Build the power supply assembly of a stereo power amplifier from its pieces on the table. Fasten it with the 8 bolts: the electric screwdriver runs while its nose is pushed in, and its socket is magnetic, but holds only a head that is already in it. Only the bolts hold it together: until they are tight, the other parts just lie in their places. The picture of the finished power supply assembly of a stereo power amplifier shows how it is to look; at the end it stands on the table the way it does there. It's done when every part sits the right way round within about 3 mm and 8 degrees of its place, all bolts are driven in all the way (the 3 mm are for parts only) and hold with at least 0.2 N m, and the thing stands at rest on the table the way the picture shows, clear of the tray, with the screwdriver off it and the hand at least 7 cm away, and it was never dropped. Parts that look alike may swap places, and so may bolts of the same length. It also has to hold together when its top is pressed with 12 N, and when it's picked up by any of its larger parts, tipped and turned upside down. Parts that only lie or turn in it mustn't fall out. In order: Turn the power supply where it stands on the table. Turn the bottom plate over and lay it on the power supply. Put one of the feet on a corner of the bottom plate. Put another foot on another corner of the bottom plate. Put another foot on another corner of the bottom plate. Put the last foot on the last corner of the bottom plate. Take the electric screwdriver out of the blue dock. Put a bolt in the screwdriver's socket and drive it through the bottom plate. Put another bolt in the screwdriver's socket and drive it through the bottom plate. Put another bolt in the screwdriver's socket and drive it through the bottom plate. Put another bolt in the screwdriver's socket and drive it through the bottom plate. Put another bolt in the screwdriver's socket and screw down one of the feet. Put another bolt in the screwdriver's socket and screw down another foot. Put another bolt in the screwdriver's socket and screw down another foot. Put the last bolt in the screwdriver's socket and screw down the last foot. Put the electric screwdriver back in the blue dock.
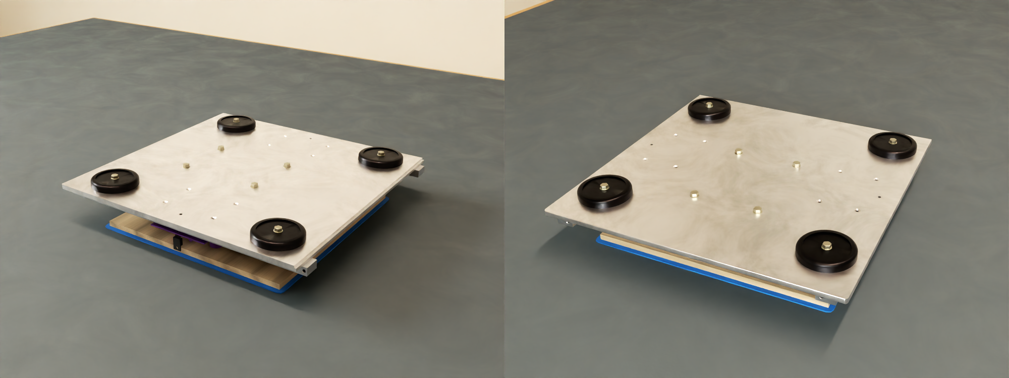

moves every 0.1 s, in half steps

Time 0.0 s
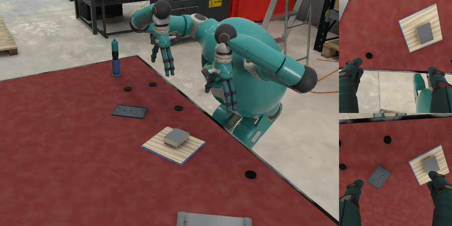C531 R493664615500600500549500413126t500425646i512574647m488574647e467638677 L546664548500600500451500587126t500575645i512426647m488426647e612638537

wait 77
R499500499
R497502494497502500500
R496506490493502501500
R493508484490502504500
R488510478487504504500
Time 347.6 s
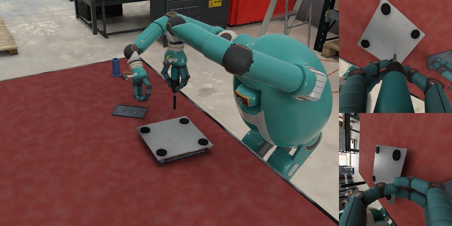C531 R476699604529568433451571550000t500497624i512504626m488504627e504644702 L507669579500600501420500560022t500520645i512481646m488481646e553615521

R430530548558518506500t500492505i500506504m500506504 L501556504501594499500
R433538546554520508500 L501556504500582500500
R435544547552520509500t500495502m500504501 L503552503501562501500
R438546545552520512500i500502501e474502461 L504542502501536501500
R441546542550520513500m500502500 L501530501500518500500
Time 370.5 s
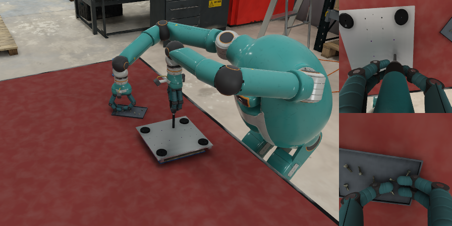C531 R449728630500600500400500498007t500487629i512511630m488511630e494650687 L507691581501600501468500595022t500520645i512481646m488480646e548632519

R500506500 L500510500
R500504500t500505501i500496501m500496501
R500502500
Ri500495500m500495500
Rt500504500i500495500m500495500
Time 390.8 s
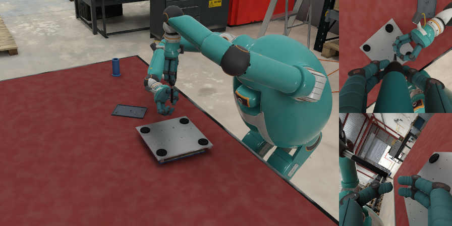C531 R506691577540500408449583477008t500487629i512512630m488512630e503668699 L504658576501600500525500597022t500520645i512481646m488480646e552616522

R484508523510500499500e501470510 L501510460501462501500
R470510536521500499500 L500538448500450500500e514510454
R455508545535500500500 L498564445500448500500
R440508553547502500500t500502500i500498500m500499500 L497576450500454500500
R432510556555506501500t500503499i500498499 L500582459500464500500
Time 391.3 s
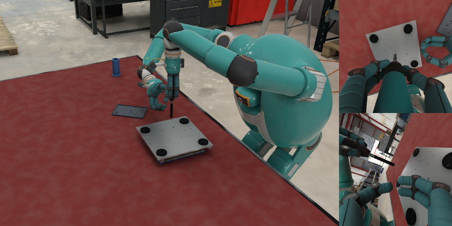C531 R498694586540518410449586495008t500487629i512512630m488512630e504653702 L504668564500600500487500599022t500520645i512481646m488480646e556621510

R429512556561510501500t500506497i500495498m500496498 L501572469500472500500
R429516556561512501500t500511494i500492496m500491496 L502556482500482500500
R427518554559514502500t500514491i500489493m500488493 L500540492500492500500
R427522554558516503500t500497503i500502502m500501502 L500524497
R430526551558518506500t500492505m500505503 L500514500
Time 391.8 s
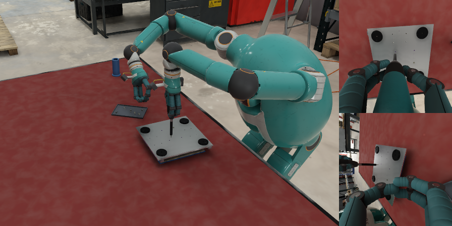C531 R476700604529568432451571550000t500497624i512504627m488504627e503642700 L504685558500600501469500595022t500520645i512481646m488480646e556628504

R435532550556518508500i500506504m500506504 L500506500
R436534549555520509500m500504502
R435540547553522510500t500498501
R435544544549520512500t500498500i500502500m500502500
R439548543548520513500t500499500
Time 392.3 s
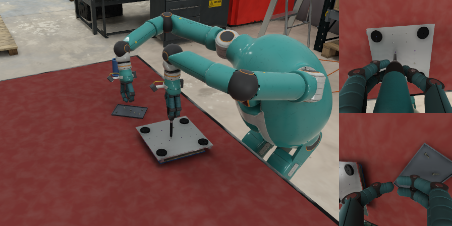C531 R457711618513595470461533586005t500488629i512510631m488511631e497643692 L504686558500600501469500595022t500520645i512481646m488480646e556629504

R446552542546520514500t500499500
R455550534536516513500i500501500m500501500
R465544521527512511500e484510468
R481532512515506508500
R494520503507502504500
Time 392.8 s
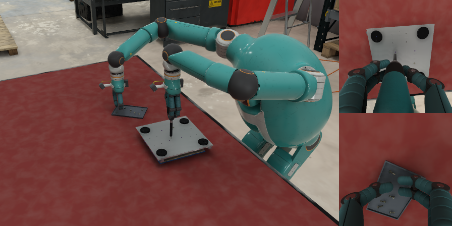C531 R445722627501600499472502596007t500487629i512512630m488512630e492646683 L504686558500600501469500595022t500520645i512481646m488480646e556628504

R501512501
hold
hold
hold
hold
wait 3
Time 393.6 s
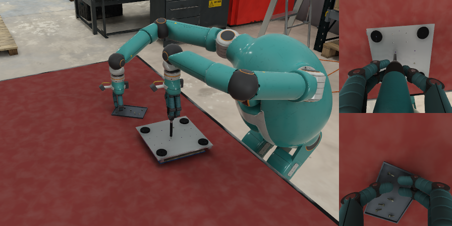C531 R445724627500600500472500596007t500487629i512512630m488512631e492646683 L504686558500600501469500595022t500520645i512481646m488480646e556629504

hold
hold
hold
hold
hold
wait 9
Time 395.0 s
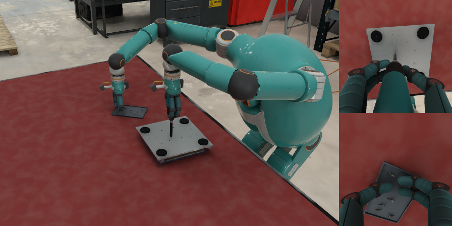C531 R445724627500600500472500596007t500487629i512512630m488512631e492646683 L504686558500600501469500595022t500520645i512481646m488480646e556629504

hold
hold
hold
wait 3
L496500498
L492502500
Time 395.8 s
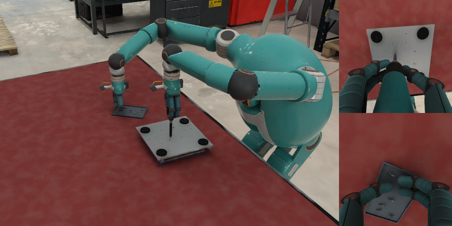C531 R445724627500600500472500596007t500487629i512512630m488512631e492646683 L503686558500600501469500595022t500520645i512481646m488480646e556629505

L494504500
L499504501
L500504500
L501504501
L500504500
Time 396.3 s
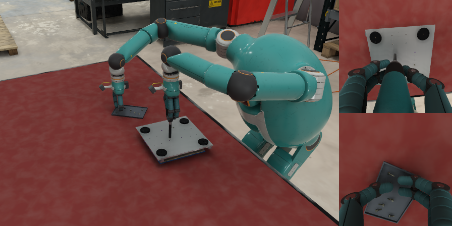C531 R445724627500600500472500596007t500487629i512512630m488512631e492646683 L503687558500600501469500595022t500520645i512481646m488480646e555630505

L499502501
L499504501
R500502500 L500506500
R500500500 L500498500
hold
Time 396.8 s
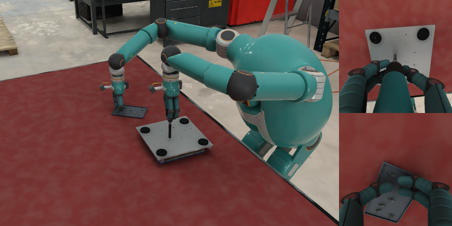C531 R446724627500600500472500596007t500487629i512512630m488512631e492647683 L503687558500600500469500595022t500520645i512481646m488480646e555630505

hold
hold
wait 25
L499500499
Li500524490
L500500497
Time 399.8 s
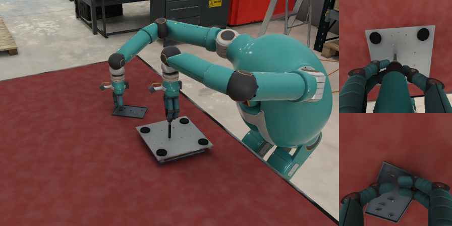C531 R446724627500600500472500596007t500487629i512512630m488512631e492646683 L503688558500600501469500595022t500520645i512481646m488480646e555630505

L501500499
hold
L501498501
L500498503
L499498501
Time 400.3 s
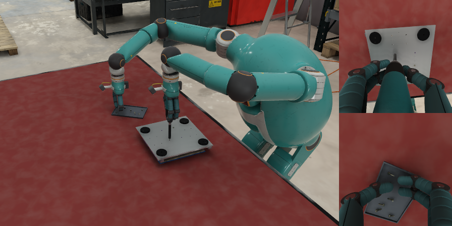C531 R445724627500600500472500596007t500487629i512512630m488512631e492646683 L503688558500600501469500595022t500520645i512481646m488480646e555630505

hold
L499498499
hold
L500500500
hold
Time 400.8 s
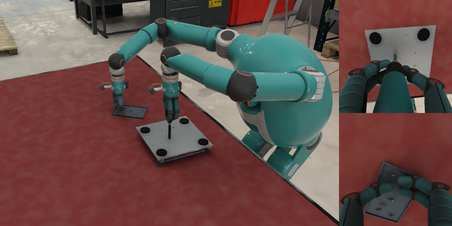C531 R445724627500600500472500596007t500487629i512512630m488512631e492646683 L503688558500600501469500595022t500520645i512481646m488480646e555630505

L501500501
L501500501
L500502500
L500504500
L500504500
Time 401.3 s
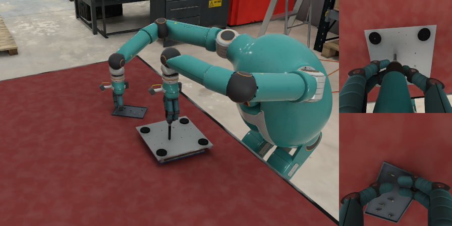C531 R445724627500600500472500596007t500487629i512512630m488512631e492646683 L503689558500600501469500595022t500520645i512481646m488480646e555631505

L500502500
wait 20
L500502500
L501506501
L503508500
L501510499
L500510500
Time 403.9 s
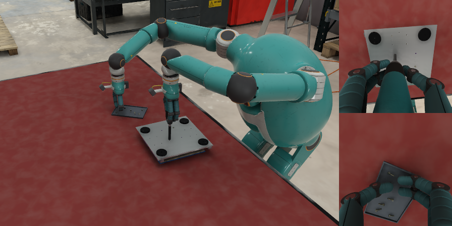C531 R446724627500600500472500596007t500487629i512512630m488512631e492646683 L503690558500600500469500595022t500520645i512481646m488480646e555631505

L500510500
hold
hold
hold
Le497516497
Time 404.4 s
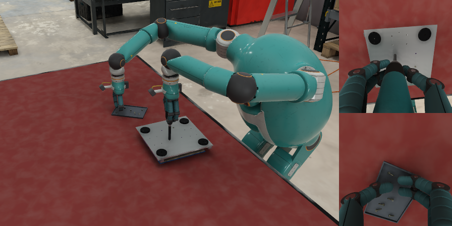C531 R446724627500600500472500596007t500487629i512512630m488512631e492646683 L503690558500600500469500595022t500520645i512481646m488480646e555631505

R497504497
R493512493 L501508499
R489514488
R495522494
R499518499 L500508500
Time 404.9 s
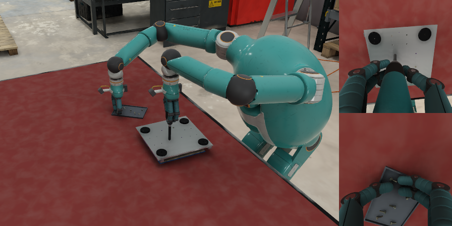C531 R444727626501600500472500596007t500487629i512512630m488512631e491649681 L503690558500600501469500595022t500520645i512481646m488480646e555633504

R500512500
R500510500 L500510500
R500506500i500501502
Rt500505500i500497502m500495500
hold
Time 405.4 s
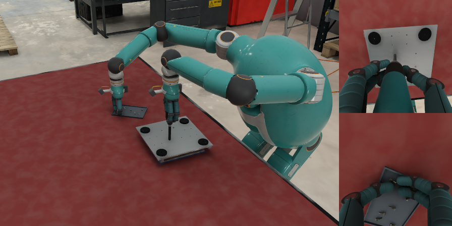C531 R444728626500600500472500596006t500488629i512510629m488511630e491650681 L503691558500600500469500595022t500520645i512481646m488480646e555633504

hold
R499504499t500504500i500496501m500495500
Rt500501500i500499501m500499500 L500510500
Rt500501499m500499499
Rt500503498i500498499m500497498
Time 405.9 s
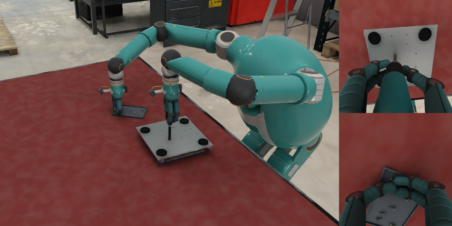C531 R444728626500600500472500596000t500493629i512506630m488506630e491650681 L503691558500600500469500595022t500520645i512481646m488480646e555633504

Rt500504497i500497498m500496498e503530506
R499502499t500506497i500495498m500495498
R499498501t500504497i500497498
R500492500t500502499i500499500m500499500
R500484500t500501500 L500510500
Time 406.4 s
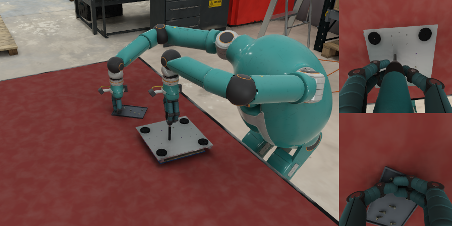C531 R444727626500600500472500596000t500495628i512505629m488504629e491653682 L503691558500600500469500595022t500520645i512481646m488480646e555633504

R500482500
hold
hold
hold
L501510499
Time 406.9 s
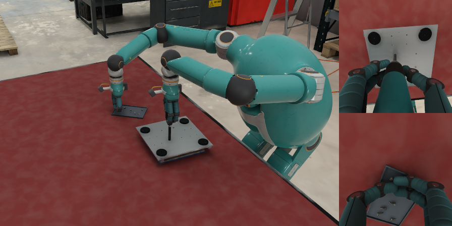C531 R444725626500600500472500596000t500495628i512505630m488504630e492652682 L503691558500600500469500595022t500520645i512481646m488480646e555633504

hold
hold
hold
hold
L500510500
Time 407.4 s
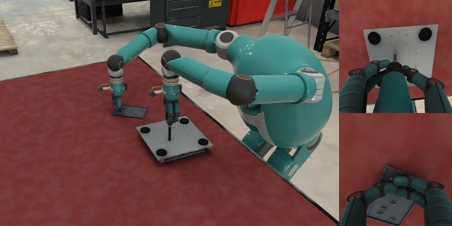C531 R444725626500600500472500596000t500495628i512505630m488504630e492652682 L503691558500600500469500595022t500520645i512481646m488480646e555633504

hold
hold
hold
hold
hold
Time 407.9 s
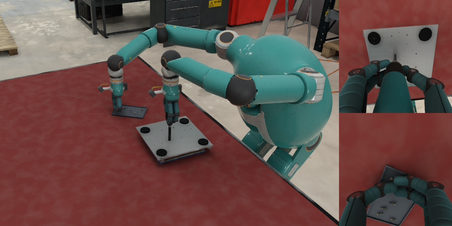C531 R444725626500600500472500596000t500495628i512505630m488504630e492652682 L503691558500600500469500595022t500520645i512481646m488480646e555633504

L500510500
hold
hold
hold
hold
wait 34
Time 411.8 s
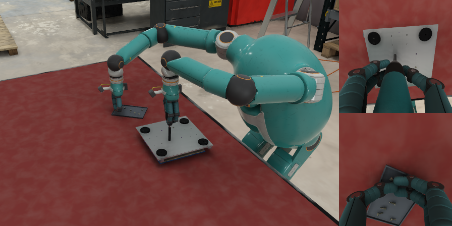C531 R444725626500600500472500596000t500495628i512505630m488504630e492652682 L503691558500600500469500595022t500520645i512481646m488480646e555633504

R501494499499500499500 L501506499
R506486495496498498500 L501498499
R517474486487494495500 L501486501
R533462477478488491500 L501472501
R546450468468484489500 L503454506500504500500i500524489
